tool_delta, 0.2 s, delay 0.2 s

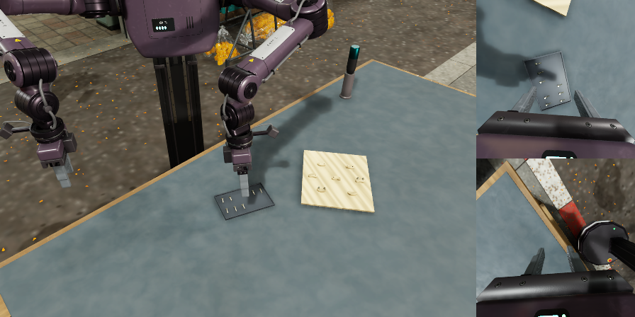R -426 617 686, 0 100 0, -23 0 97, 44. L 11 701 744, 8 98 -18, 5 -18 -98, 75. Base. Camera 772, 0 64 77, 100 1 0

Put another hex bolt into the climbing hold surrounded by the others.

R500500500 L498506500476513543447 B500500500
